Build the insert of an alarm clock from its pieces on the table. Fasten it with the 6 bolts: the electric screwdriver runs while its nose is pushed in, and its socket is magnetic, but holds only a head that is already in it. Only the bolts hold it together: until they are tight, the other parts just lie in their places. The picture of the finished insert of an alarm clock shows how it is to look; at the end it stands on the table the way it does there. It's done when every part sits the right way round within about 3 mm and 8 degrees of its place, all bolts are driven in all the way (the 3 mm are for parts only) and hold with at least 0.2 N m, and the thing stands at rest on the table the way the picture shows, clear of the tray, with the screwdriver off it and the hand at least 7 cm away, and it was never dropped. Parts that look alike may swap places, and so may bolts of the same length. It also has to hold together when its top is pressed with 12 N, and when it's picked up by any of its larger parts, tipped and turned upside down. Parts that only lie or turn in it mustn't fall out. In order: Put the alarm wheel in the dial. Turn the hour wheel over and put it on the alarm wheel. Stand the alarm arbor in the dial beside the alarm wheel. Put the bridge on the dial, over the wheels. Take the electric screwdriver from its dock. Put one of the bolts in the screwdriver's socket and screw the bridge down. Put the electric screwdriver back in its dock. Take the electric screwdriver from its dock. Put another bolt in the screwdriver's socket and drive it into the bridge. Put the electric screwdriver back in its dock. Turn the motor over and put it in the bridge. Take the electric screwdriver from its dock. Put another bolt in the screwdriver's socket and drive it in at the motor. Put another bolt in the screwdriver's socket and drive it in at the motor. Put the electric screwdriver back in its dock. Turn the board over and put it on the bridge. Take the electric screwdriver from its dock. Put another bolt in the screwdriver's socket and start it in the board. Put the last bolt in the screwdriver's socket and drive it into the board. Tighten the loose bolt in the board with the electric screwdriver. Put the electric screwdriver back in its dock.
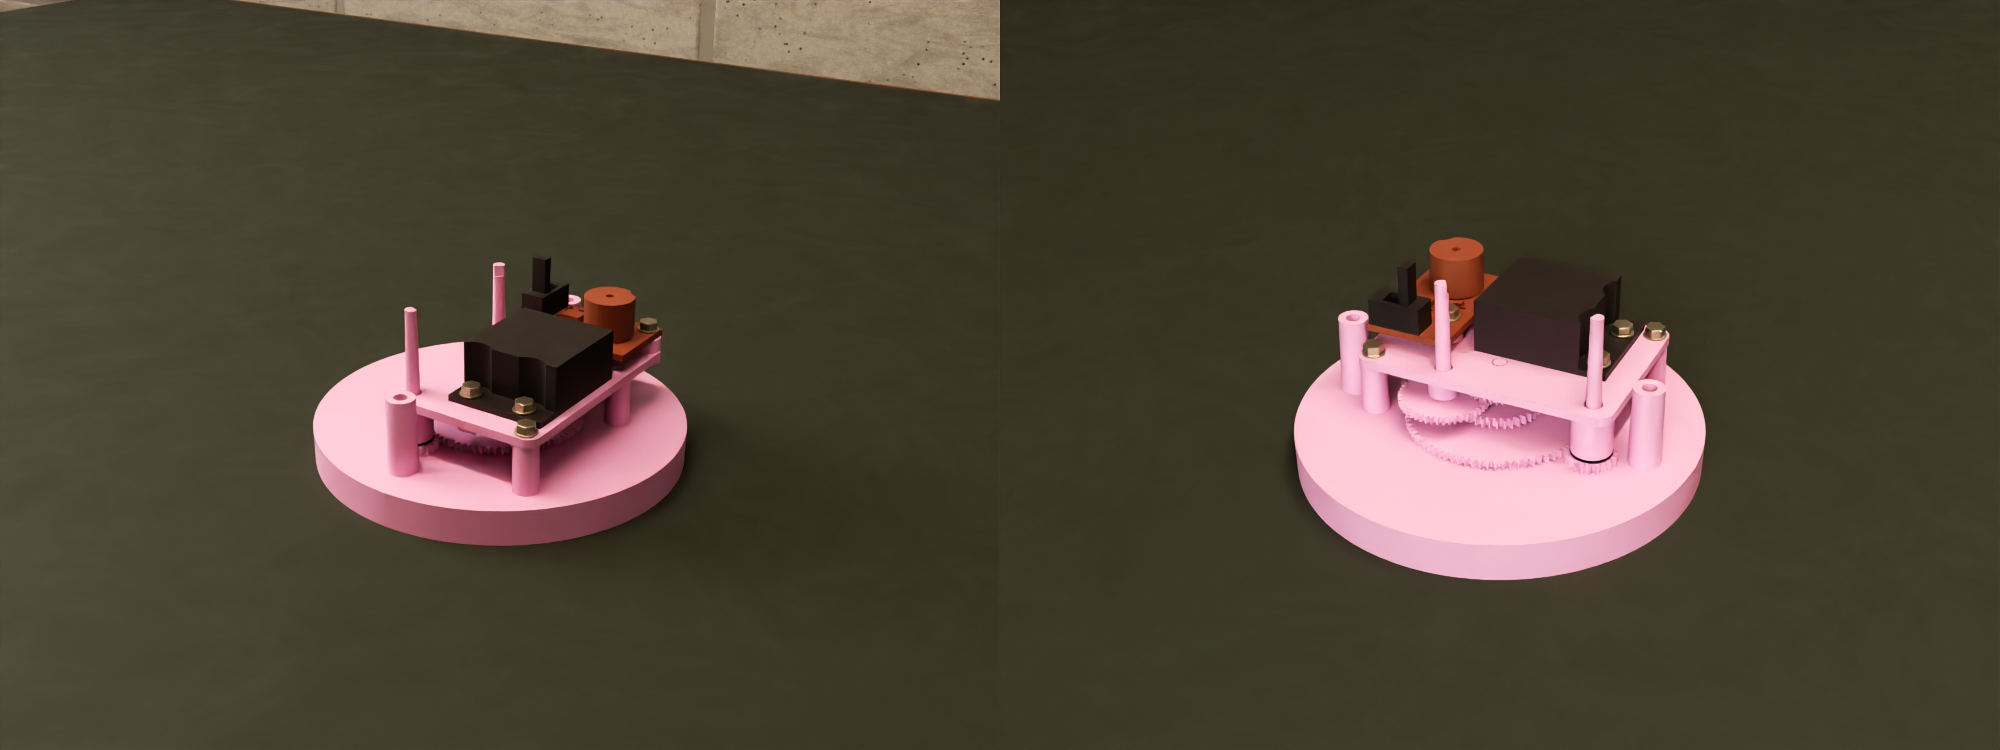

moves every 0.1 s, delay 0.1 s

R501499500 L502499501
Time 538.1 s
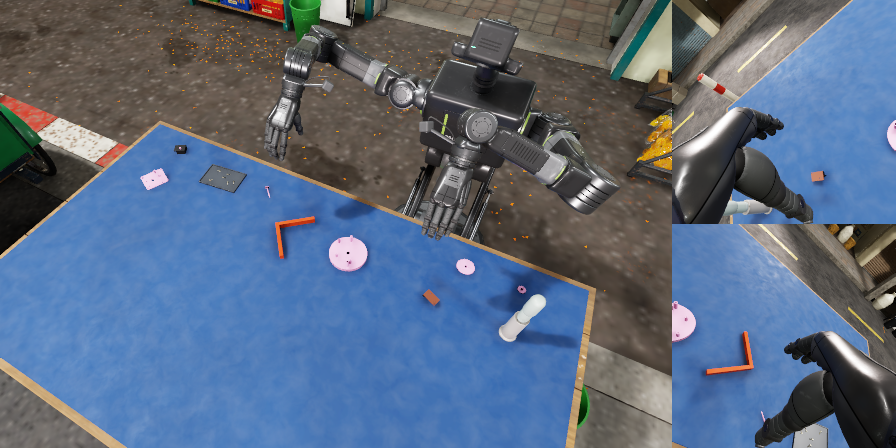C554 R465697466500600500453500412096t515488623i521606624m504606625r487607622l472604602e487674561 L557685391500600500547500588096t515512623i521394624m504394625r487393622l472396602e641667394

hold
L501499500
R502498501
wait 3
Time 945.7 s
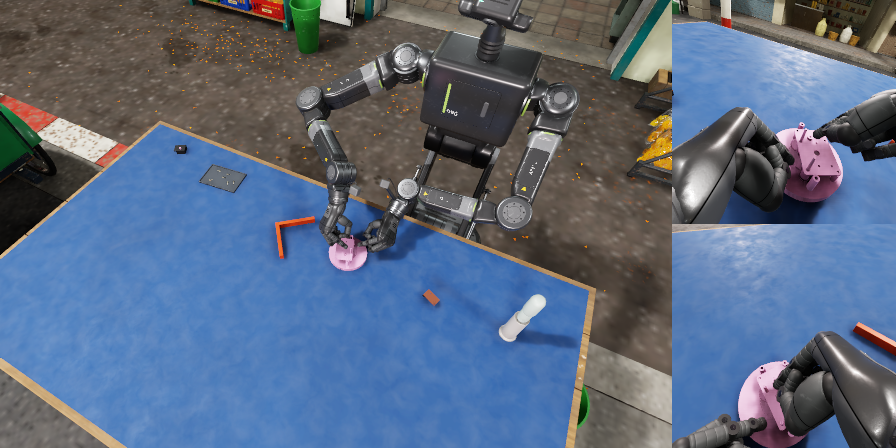C554 R504750412544582464420518443000t521544580i518547624m506543574r490540566l478539559e480703520 L517756417424564491493506600000t521456580i517452625m506457574r490460566l477462560e625722417

R496478501 L508479504
R495477501 L508478505
R497481501 L507482504
R499487501 L504487503499501500500
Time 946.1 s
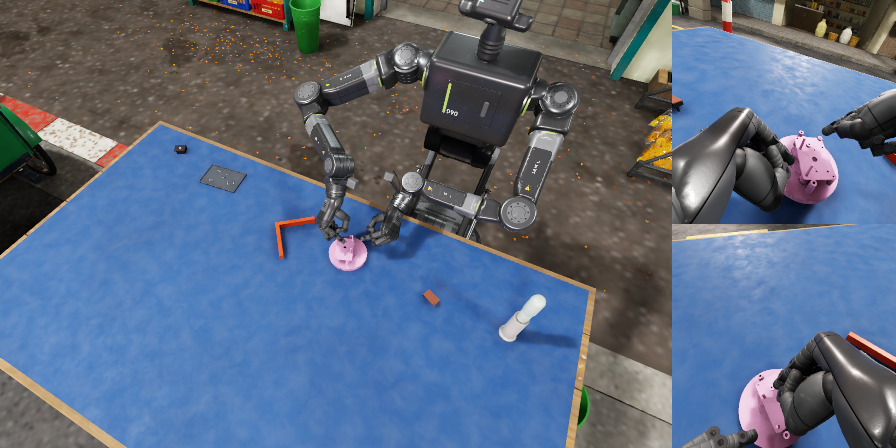C554 R502742412544582464420518443000t521544580i518547624m506543574r490540566l478539559e479699521 L520749419424564490493506600000t521456580i517452625m506457574r490460566l477462560e626719415

R500493500500499500500 L502493501
L501497500500500500500
L501499500
hold
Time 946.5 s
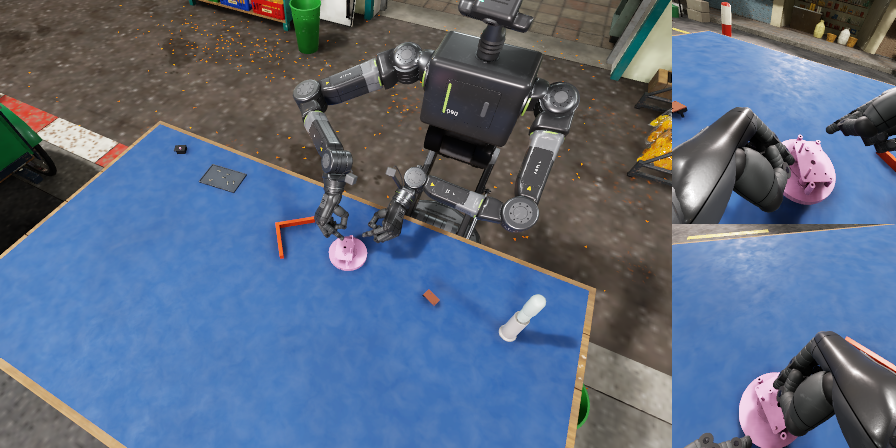C554 R501740412545582464420518443000t521544580i518547624m506543574r490540566l478539559e478698521 L521747419424564491493507600000t521456580i517452625m506457574r490460566l477462560e626718414

hold
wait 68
Lt502498502i500498501m500500501
Lt515486508i500490500m499498508r499500504l500500501
Lt528472510i502478493m499487521r499495516l499500506
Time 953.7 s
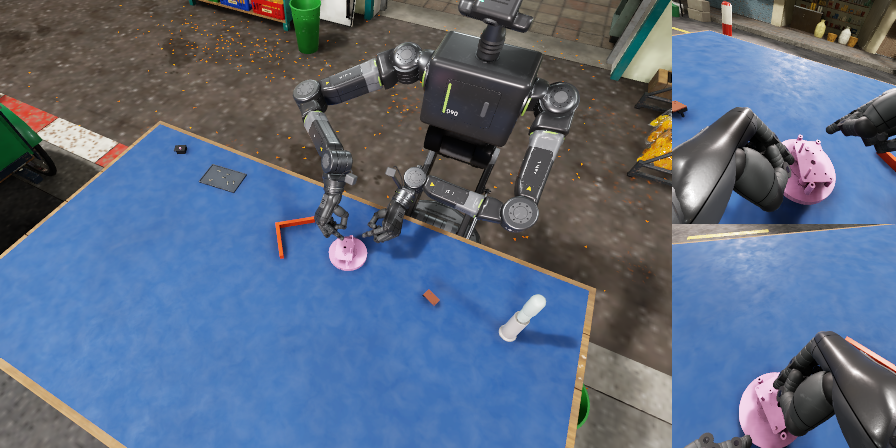C554 R501740412545582464420518443000t521544580i518547624m506543574r490540566l478539559e478698521 L521747419424564491493507600000t525453584i517449625m506456577r490460567l477461560e626719414

Lt535462504i504475484m499471531r497480531l495490520
Lt529462492i505478483m500469526r497468532l492478526
Lt516475488i503486488m500476514r498472520l489475522
Lt505487491i502494496m500488505r500483509
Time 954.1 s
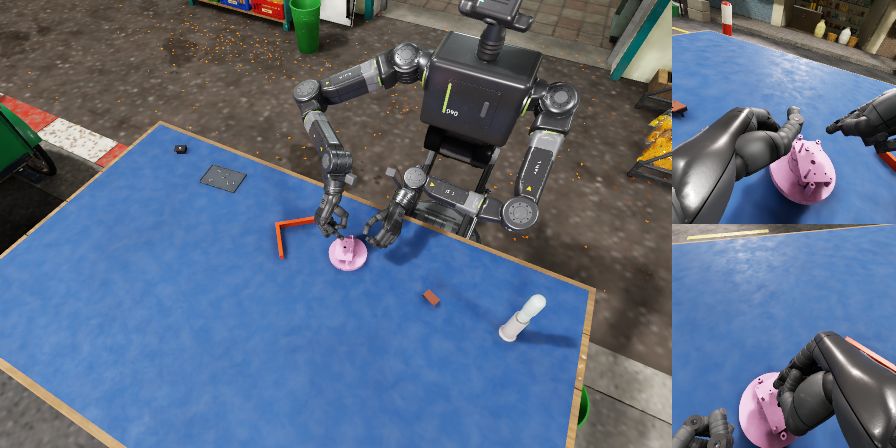C554 R501740412545582464420518443000t521544580i518547624m506543574r490540566l478539559e478698521 L521747419424564491493507600000t565410584i522423607m505425609r487432602l469443587e626719414

Lt499495496i501496498m500491502r500490504l499492504
Lt499498500l500495502
Lt499499499l500496501
hold
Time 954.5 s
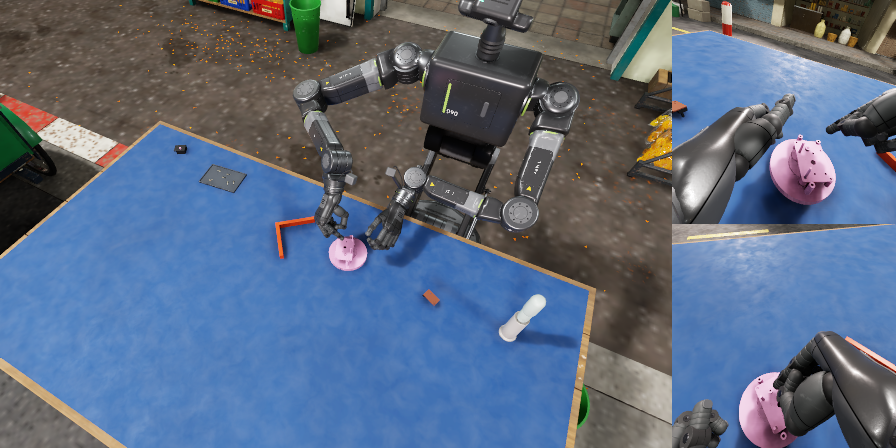C554 R501740412545582464420518443000t521544580i518547624m506543574r490540566l478539559e478698521 L521747419424564491493507600000t564405581i523420605m505416611r487422606l468433591e626719414

hold
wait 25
L502494500
L503487499e500493495
L504476497500500501500
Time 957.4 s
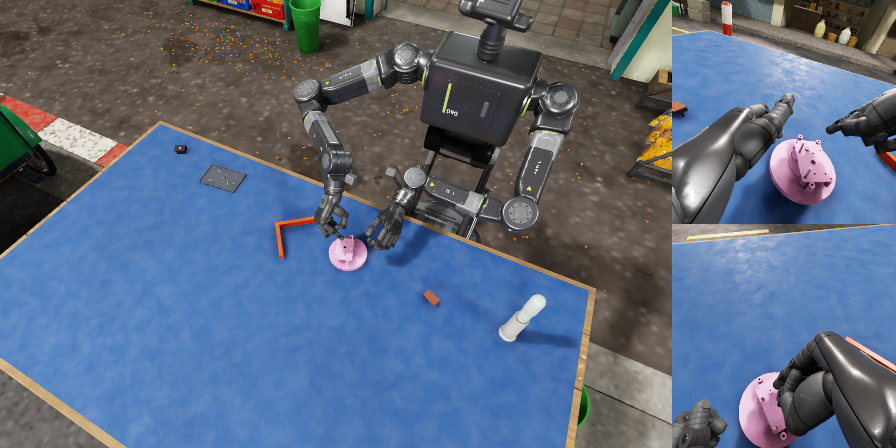C554 R501740412545582464420518443000t521544580i518547624m506543574r490540566l478539559e478698521 L521745419424564491493506600000t564405580i523419605m505416611r487422606l468431591e626717414

L506467497e501486490
L507458497500501501500
L507452496500501501500e501479488
L506448496500501502500
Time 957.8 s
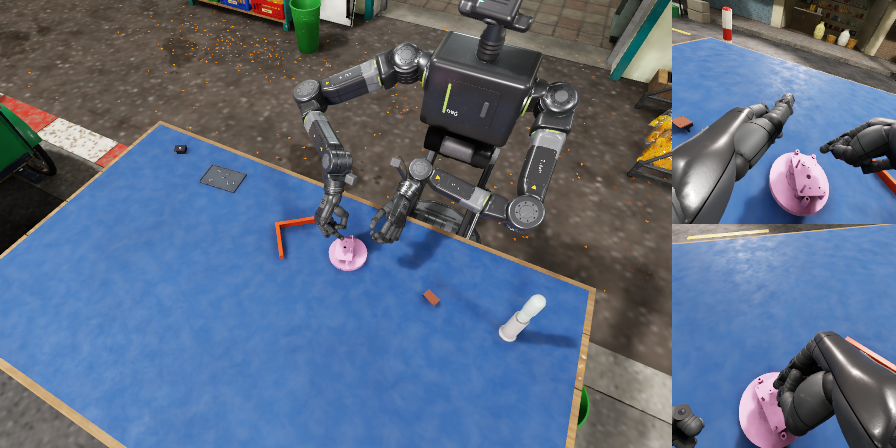C554 R501740412545582464420518443000t521544580i518547624m506543574r490540566l478539559e478698521 L523731418423563491494506600000t564405580i523419605m505416611r487422606l468431591e627711409

L505446495e497475489
L506447495500501502500
L507447496e497474490
L507448497
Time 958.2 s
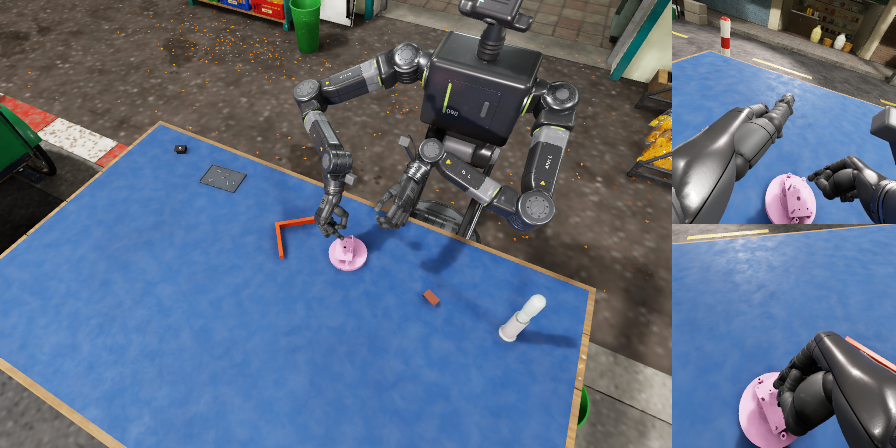C554 R501740412545582464420518443000t521544580i518547624m506543574r490540566l478539559e478698521 L525709416422562492495506600000t564405580i523419605m505416611r487422606l468431591e626701405

L507448497500500502500e496473493
L512456493500501504500
L521467486500503505500
L532481477500504507500
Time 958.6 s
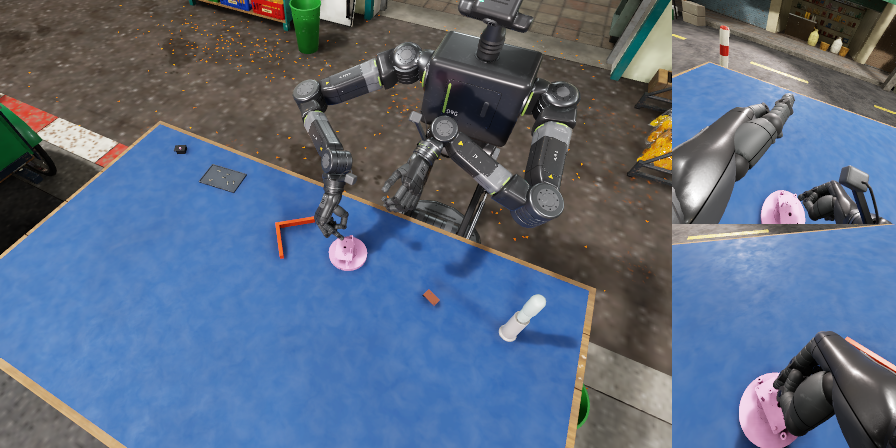C554 R501740413545582464420518443000t521544580i518547624m506543574r490540566l478539559e478698521 L528690413419559493496506600000t564405580i523419605m505416611r487422606l468431591e630693401

L541491471500504510500e561509490
L543498469501504511500
L543499469501505511500
L541501470500505511500e570511508
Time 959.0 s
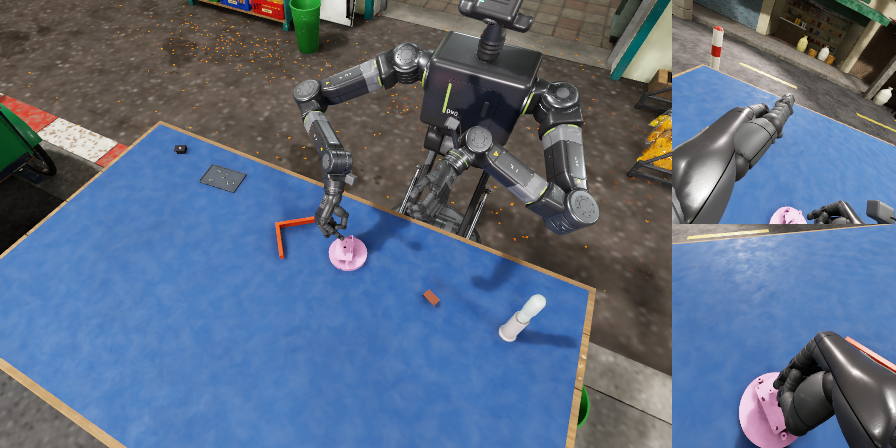C554 R502740412545582464420518443000t521544580i518547624m506543574r490540566l478539559e478698521 L544686401412548499501505600000t564405580i523419605m505416611r487422606l468431591e657698399

L540503468500505511500
L540503467500505511500
L541502467500504511500e561498521
L541501468500504511500
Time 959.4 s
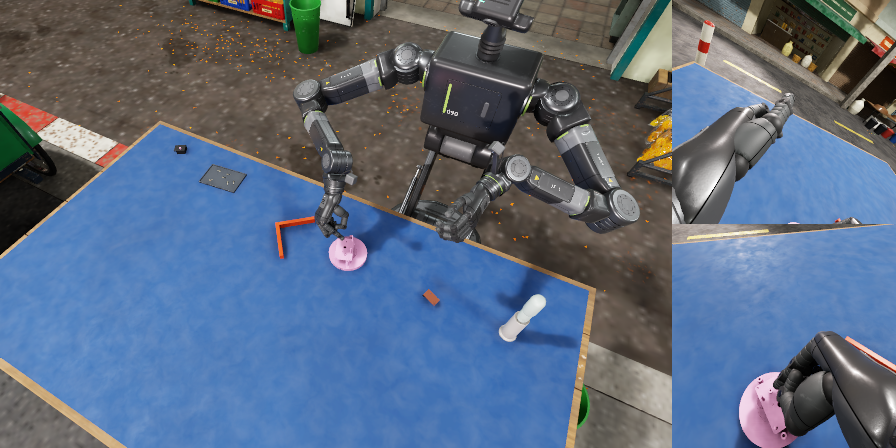C554 R501740412545582464420518443000t521544580i518547624m506543574r490540566l478539559e478698521 L560687387406533505508505600000t564405580i523419605m505416611r487422606l468431591e685699405

L540500469500505511500
L540499467500505511500
L541500466501505510500
L542500466501505511500
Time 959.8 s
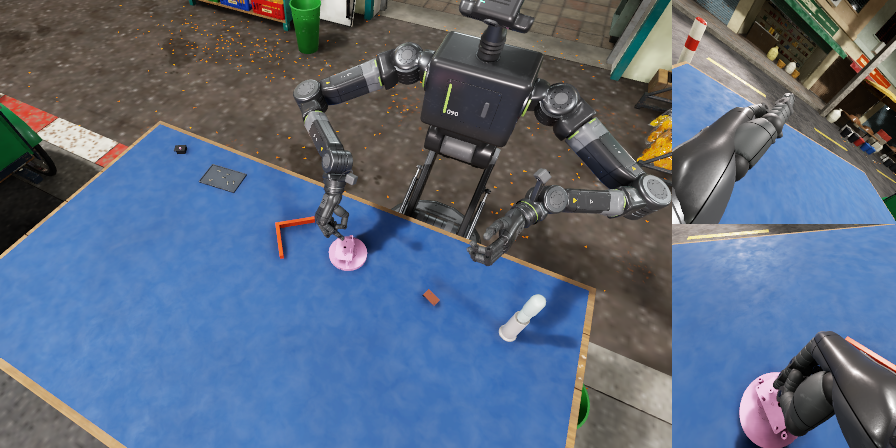C554 R502740412545582464420518443000t521544580i518547624m506543574r490540566l478539559e478698521 L577687373402519512513507599000t564405580i523419605m505416611r487422606l468431591e703694414

L542500467500505511500
L541499468500504511500
L540498468500504511500e510479505
L538500469500505511500
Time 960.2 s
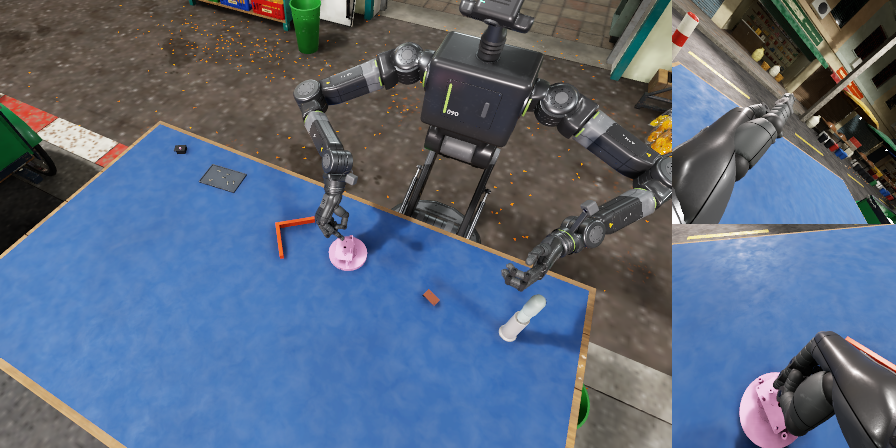C554 R502740412544582464420518443000t521544580i518547624m506543574r490540566l478539559e478698521 L594686359402503518518508598000t564405580i523419605m505416611r487422606l468431591e710685418

L538501469500505511500
L539502470500505511500
L541503470501505510500
L537510474501504509500
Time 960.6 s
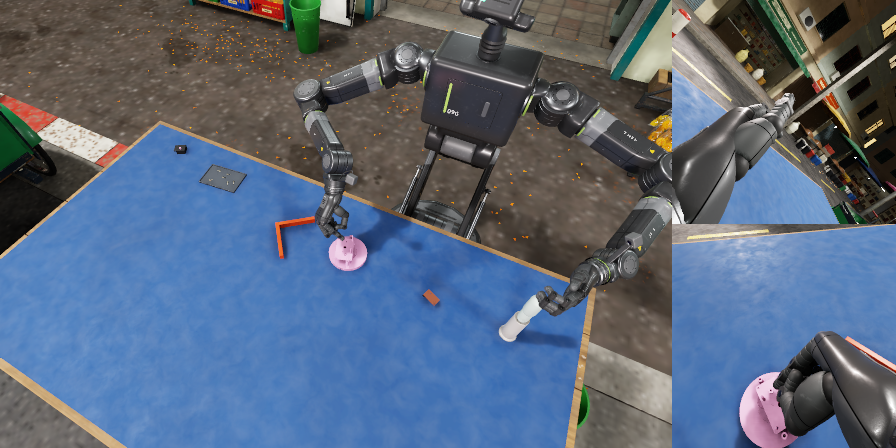C554 R502740412544582464420518443000t521544580i518547624m506543574r490540566l478539559e478698521 L611687346404488525524511596000t564405580i523419605m505416611r487422606l468431591e708685417

L529519480500503508500
L520531485500503506500
L514540488500502505500
L510543491500501503500
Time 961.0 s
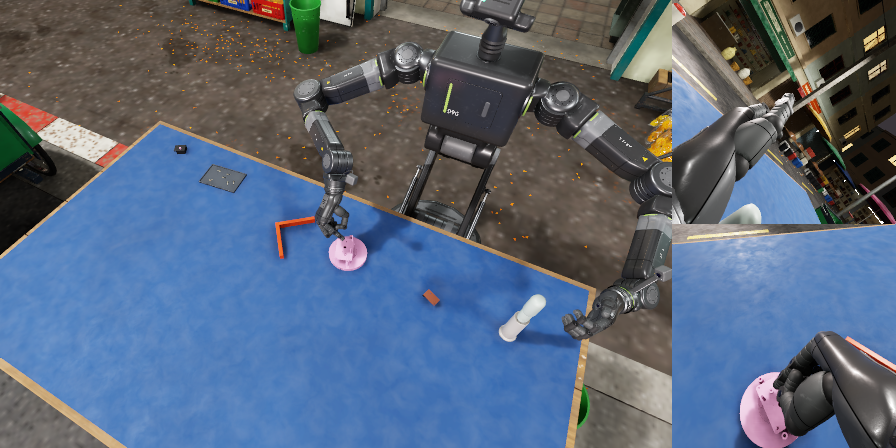C554 R502740412544582464420518443000t521544580i518547624m506543574r490540566l478539559e478698521 L623697337407478530528513595000t564405580i523419605m505416611r487422606l468431591e701692413

L509540493500501503500
L508531495
L505522497
L503511499500500501500
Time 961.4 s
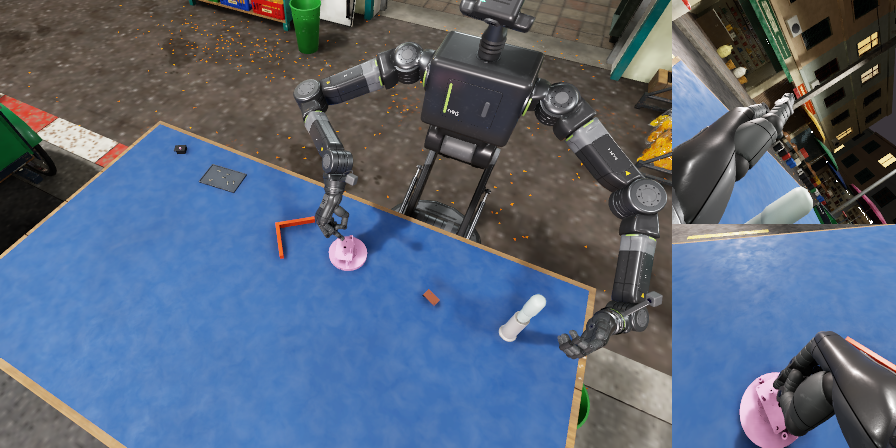C554 R502740412544582464420518443000t521544580i518547624m506543574r490540566l478539559e478698521 L627712334408475531528514595000t564405580i523419605m505416611r487422606l468431591e693701410

L500504501
hold
hold
hold
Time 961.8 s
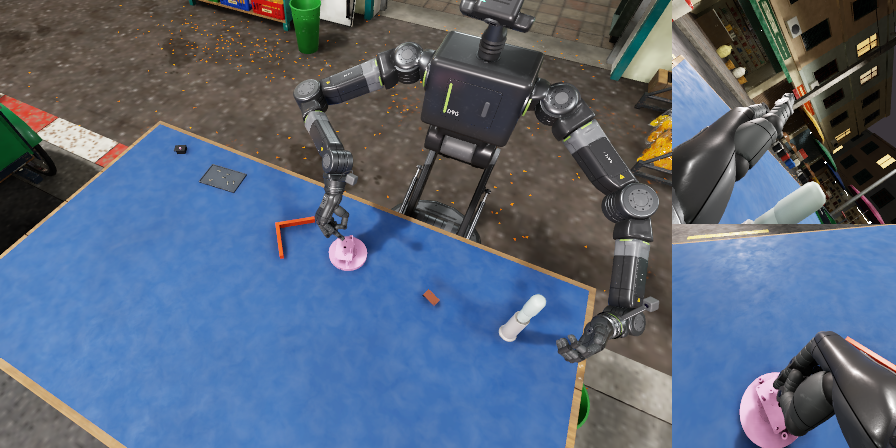C554 R502740412544582464420518443000t521544580i518547624m506543574r490540566l478539559e478698521 L627715333408474531528514595000t564405580i523419605m505416611r487422606l468431591e692702410

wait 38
L498498504
L495498511
L490499517
L485499522
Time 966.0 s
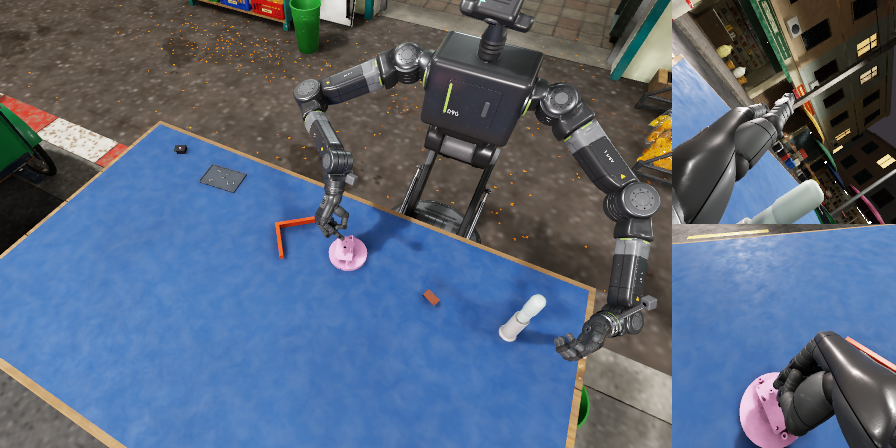C554 R502740412544582464420518443000t521544580i518547624m506543574r490540566l478539559e478698521 L625715336408474531528514595000t564405580i523419605m505416611r487422606l468431591e695701412

L480500523499501499500
L479499521
L479500519
L480500517
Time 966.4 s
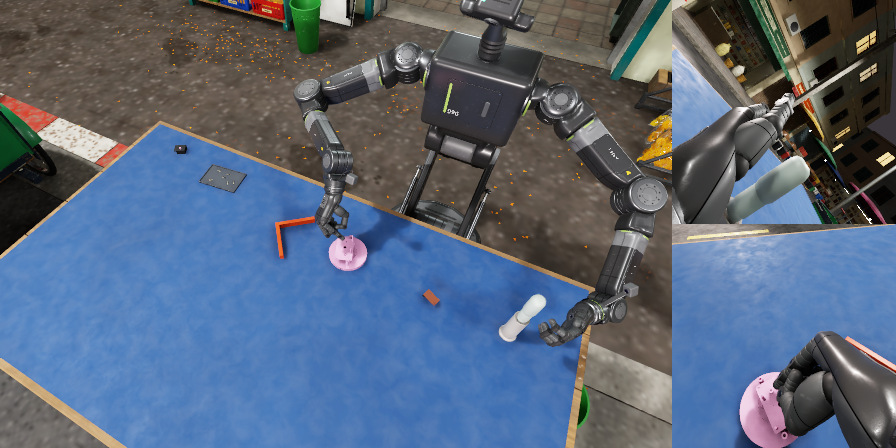C554 R502740412544582464420518443000t521544580i518547624m506543574r490540566l478539559e478698521 L617715345408475532529514595000t564405580i523419605m505416611r487422606l468431591e699701414

L483500515e503499501
L489498513
L494497512
L496498512
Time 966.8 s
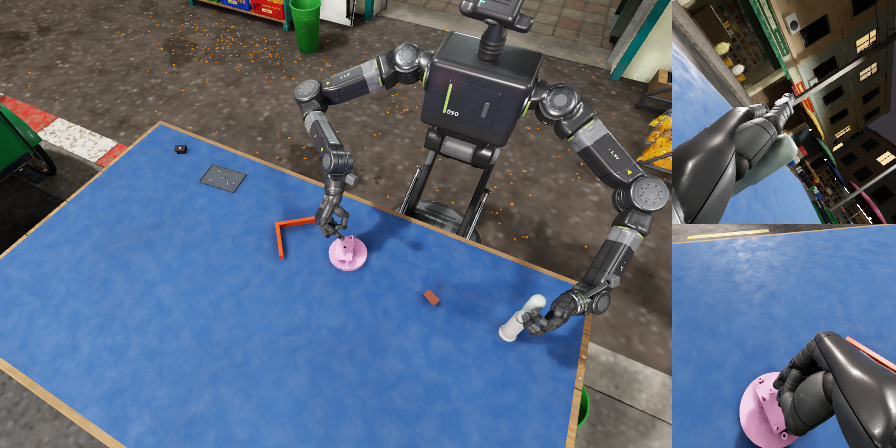C554 R502740412545582464420518443000t521544580i518547624m506543574r490540566l478539559e478698521 L611715350408475532529515595000t564405580i523419605m505416611r487422606l468431591e701700415

L496499513
L495498513
L496498510
L498498506
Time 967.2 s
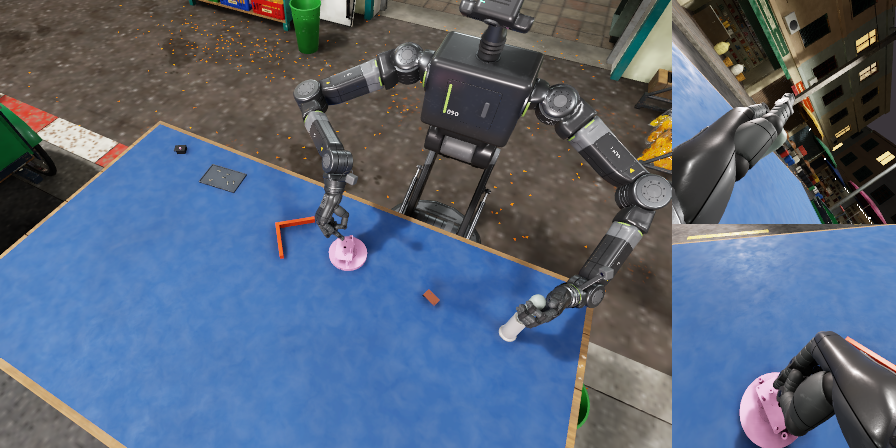C554 R502740412544582464420518443000t521544580i518547624m506543574r490540566l478539559e478698521 L609715355408475532529514595000t564405580i523419605m505416611r487422606l468431591e703700417

hold
hold
Li500513493m500514492r501513492
hold
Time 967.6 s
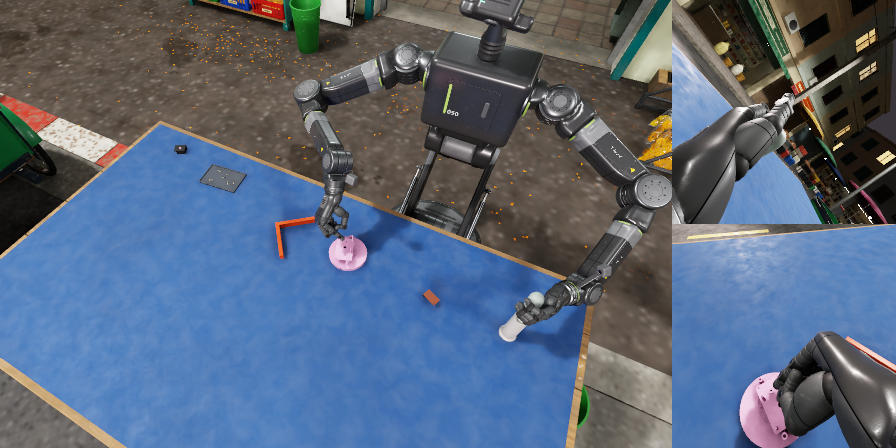C554 R502740412544582464420518443000t521544580i518547624m506543574r490540566l478539559e478698521 L609715356408476532529515595000t564405580i523422604m505419610r487425604l468431591e703700417

Li500505498m500514492r500513492
Li500494503m500512490r500511490
Lm500510490r500509490
Lm500509489r500503496
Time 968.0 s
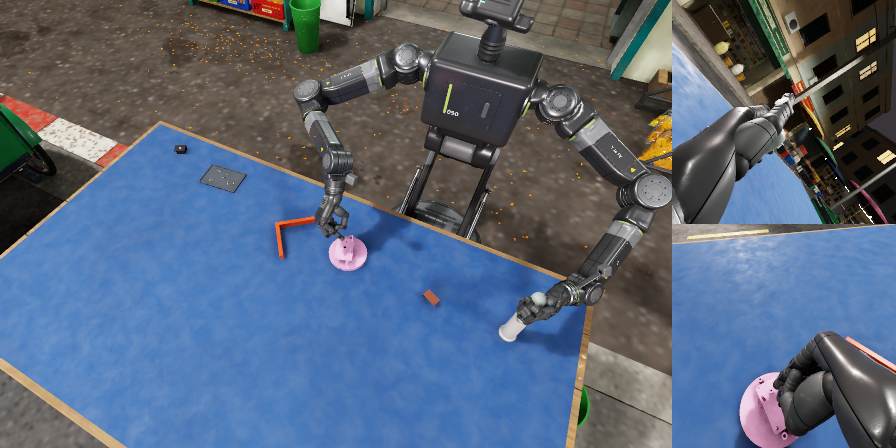C554 R502740412544582464420518443000t521544580i518547624m506543574r490540566l478539559e478698521 L609715356408476532529515595000t564405580i523423603m505437597r488441592l468431591e703700417

Li500504497m500501498r500501499l501505496
Lt499499500i500506496m500502498r500502498
Lt497498499i500506496m500502497l501505496
Lt495497499i500506497r500503497l501504498
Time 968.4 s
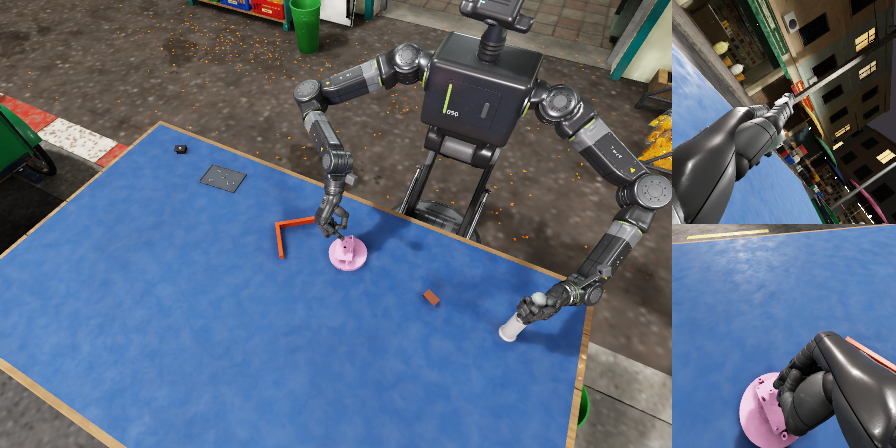C554 R502740412544582464420518443000t521544580i518547624m506543574r490540566l478539559e478698521 L609715356408476532529515594000t563404580i523428600m505439595r487443591l469435587e703700417

Lt495497499i499506496m500503496r500503496l500504498
L499499501t495498499i499506496m500503496l500504498
L499499500i500505496r501502497l500503498
L499499500t497499499m500502496r501502497
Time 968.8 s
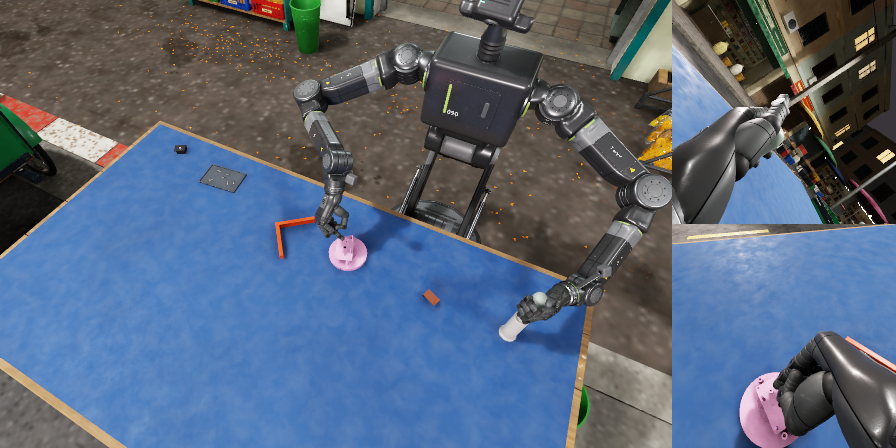C554 R502740412544582464420518443000t521544580i518547624m506543574r490540566l478539559e478698521 L609715355408476532529515594000t557401578i522433597m506442593r488446589l469439585e703700416

Lt498499499i500503498m499502497
L500499502t498499500i499503498m499502497r500502497l501501499
L500498502i499503498m500502497
L500494502i500503498m500502497r500502497l500501499
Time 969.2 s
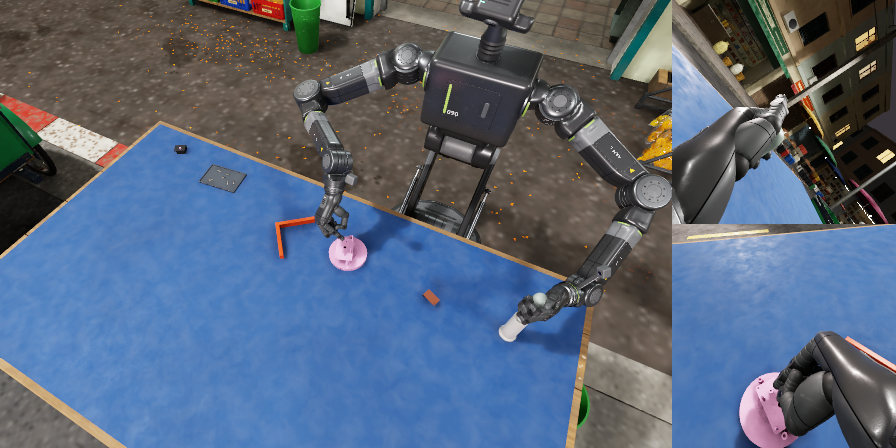C554 R502740412544582464420518443000t521544580i518547624m506543574r490540566l478539559e478698521 L609715355408476532529515594000t555400578i522436596m505444592r488448587l470440584e702700416

L500489502i500503497m500502497l500501499
L500483502501499501500t501500500i500503497m500502497
L499478502t502501500i500503497m500502497r500502497l500501499
L498471499501499499500t505502501m500502497l500501499
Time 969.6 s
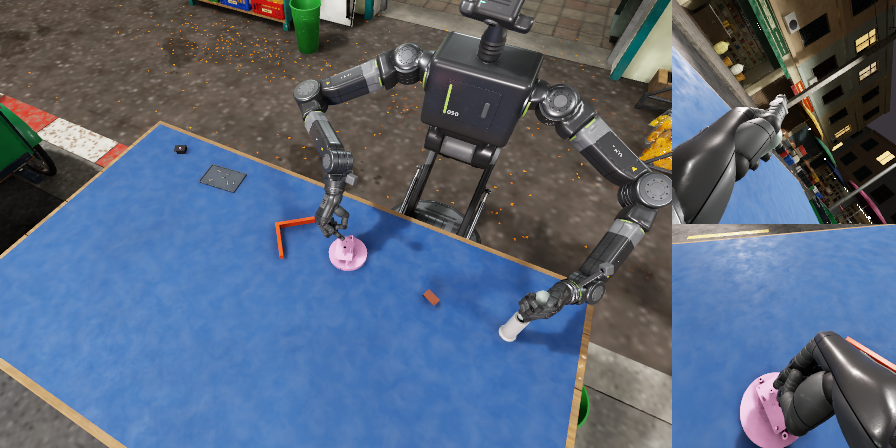C554 R502740412544582464420518443000t521544580i518547624m506543574r490540566l478539559e478698521 L609710355408475532529514595000t556400578i522439593m505447590r488450585l470441583e704698417

L498464496t507503501i500503497m500502497l500501499
L497459496500500498500i500503497m500502497r500501497l500501499
L496459497500500498500m500502497r500501497l500501499
L496458498500499498500i500503497m500502497r500501497
